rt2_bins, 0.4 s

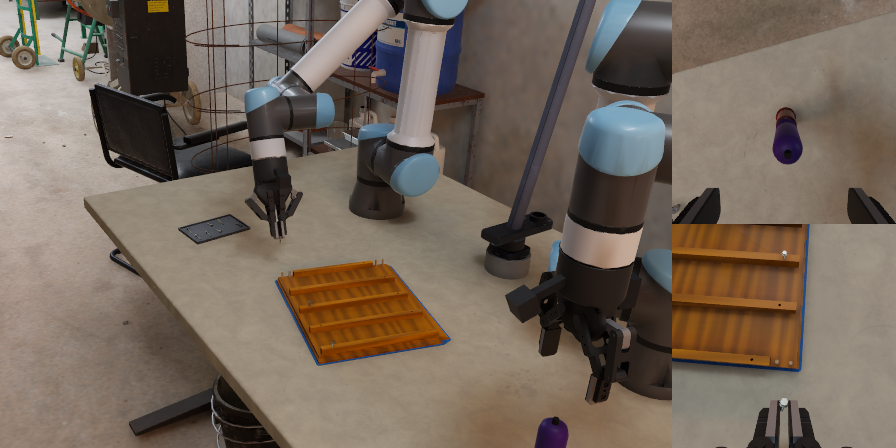R 459 -250 868, 7 39 -92, 98 -18 0, 6. L 543 581 1056, 1 0 -100, -26 -97 0, 85. Camera 1157 989 1547, -51 -75 -43, -83 55 4

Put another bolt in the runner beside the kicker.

0 133 182 132 182 118 116 240 128 128 128 128 128 128 0
